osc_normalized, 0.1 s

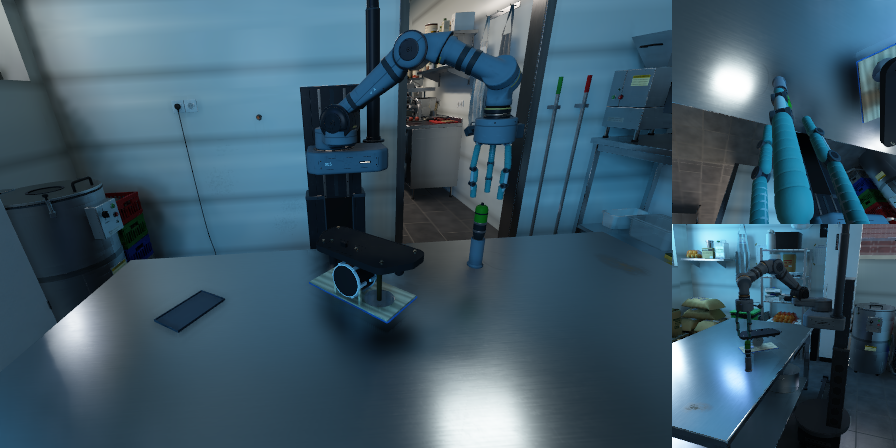R 436 414 239, 0 0 -100, 88 -47 0, 62. Base. Camera 1292 -33 512, -93 2 -37, 4 100 -5

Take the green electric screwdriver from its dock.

[0.000, 0.000, 0.000, 0.000, 0.000, 0.000, 0.03, 0.000, 0.000, 0.000]
